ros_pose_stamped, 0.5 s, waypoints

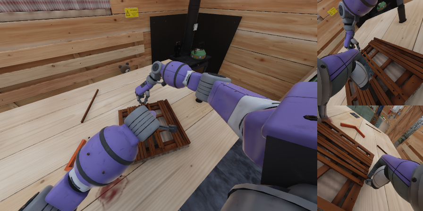R 607 -260 46, 1 4 -100, 31 95 4, 0, tips 16 39 123, 16 56 124, 6 45 63, -11 43 56. L 396 -182 82, 0 0 -100, -83 56 0, 0, tips 21 -44 80, 18 -48 124, 6 -44 74, -10 -40 66. Base. Head -37 45. Camera 167 -49 500, 56 -42 -71, -60 -80 0
right_pose: {position: {x: 0.6075, y: -0.2599, z: 0.0465}, orientation: {x: 0.157, y: 0.987, z: 0.020, w: 0.002}}
right_gripper: {position: 0.0000}
right_thumb: {thumb_x: 0.0156, thumb_y: 0.0385, thumb_z: 0.1233}
right_index: {index_x: 0.0162, index_y: 0.0564, index_z: 0.1241}
right_middle: {middle_x: 0.0064, middle_y: 0.0454, middle_z: 0.0626}
right_ring: {ring_x: -0.0107, ring_y: 0.0428, ring_z: 0.0555}
left_pose: {position: {x: 0.3956, y: -0.1817, z: 0.0823}, orientation: {x: -0.468, y: 0.884, z: 0.001, w: 0.000}}
left_gripper: {position: 0.0000}
left_thumb: {thumb_x: 0.0210, thumb_y: -0.0439, thumb_z: 0.0803}
left_index: {index_x: 0.0177, index_y: -0.0475, index_z: 0.1245}
left_middle: {middle_x: 0.0062, middle_y: -0.0436, middle_z: 0.0745}
left_ring: {ring_x: -0.0102, ring_y: -0.0404, ring_z: 0.0659}
base: {forward: 0.0000, left: 0.0000, turn_left: 0.000}
head: {pan: -0.644, tilt: 0.789}

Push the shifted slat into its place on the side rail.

right_pose: {position: {x: 0.6051, y: -0.2640, z: 0.0508}, orientation: {x: 0.157, y: 0.987, z: 0.020, w: 0.002}}
right_thumb: {thumb_x: 0.0165, thumb_y: 0.0441, thumb_z: 0.1215}
right_index: {index_x: 0.0166, index_y: 0.0514, index_z: 0.1224}
right_middle: {middle_x: 0.0064, middle_y: 0.0455, middle_z: 0.0626}
right_ring: {ring_x: -0.0107, ring_y: 0.0424, ring_z: 0.0556}
left_pose: {position: {x: 0.3956, y: -0.1817, z: 0.0823}, orientation: {x: -0.468, y: 0.884, z: 0.002, w: 0.000}}
left_thumb: {thumb_x: 0.0211, thumb_y: -0.0439, thumb_z: 0.0800}
left_index: {index_x: 0.0173, index_y: -0.0472, index_z: 0.1246}
left_middle: {middle_x: 0.0062, middle_y: -0.0435, middle_z: 0.0738}
left_ring: {ring_x: -0.0102, ring_y: -0.0405, ring_z: 0.0657}
